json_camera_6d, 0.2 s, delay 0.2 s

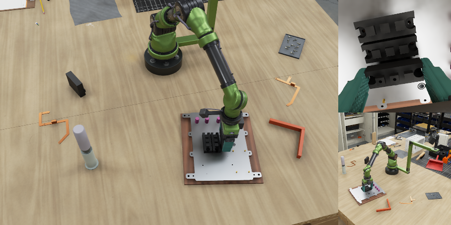R 199 92 1162, 0 60 80, -3 -80 60, 76. Camera 1033, 0 -61 -79
{"arm": {"position": [0.199, 0.092, 1.162], "rotation": [-1.000, 0.019, -0.019, -0.027, -0.796, 0.605], "gripper": 0.076}}

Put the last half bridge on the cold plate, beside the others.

{"arm": {"position": [0.199, 0.094, 1.164], "rotation": [-1.000, 0.017, -0.020, -0.025, -0.796, 0.605], "gripper": 0.066}}
